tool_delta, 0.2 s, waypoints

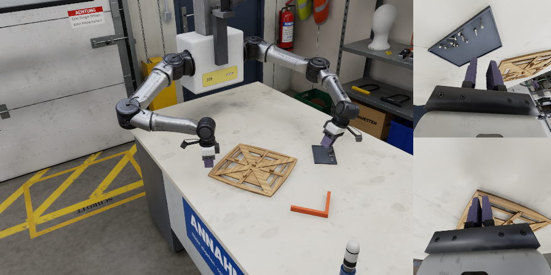R -43 835 1200, 0 100 1, -6 -1 100, 5. L 481 819 1287, -36 93 4, -71 -25 -66, 22. Base. Camera 896, -3 51 86, 100 6 0

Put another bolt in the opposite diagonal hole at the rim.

R500500514500500500495 L508501502510505471500 B500500500
